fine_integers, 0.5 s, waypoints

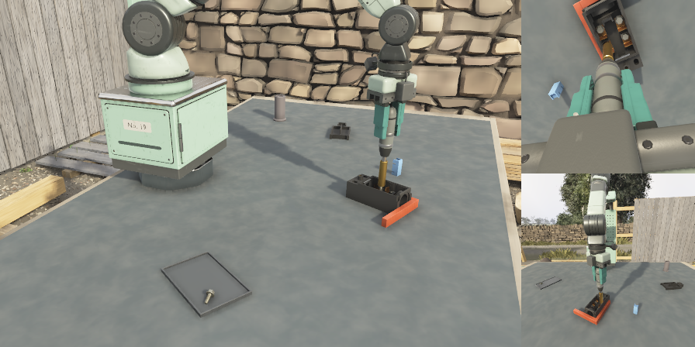R 525 54 169, 0 1 -100, -60 -80 -1, 31. Camera 638 -919 476, -36 84 -40, 92 39 -1
52488,5406,16869,-29678,9991,134,3051

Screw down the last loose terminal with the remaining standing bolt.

52645,5693,16436,-29672,9994,129,2057
